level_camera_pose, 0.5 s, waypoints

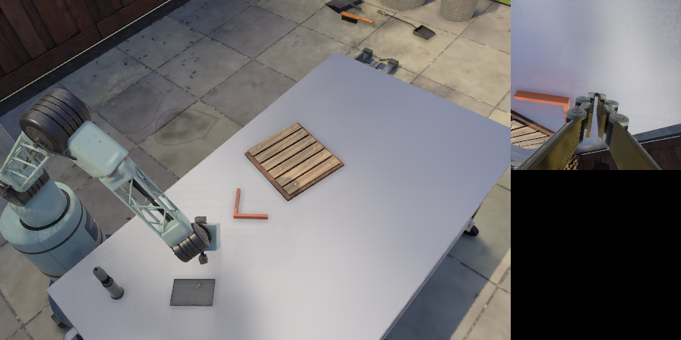R -297 1329 802, 0 80 60, -100 -3 4, 5. Base. Camera 1404, -8 78 62, 99 10 0
R426832450500580560400497504005 B500500500

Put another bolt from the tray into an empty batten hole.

R451832492500598517400499508000
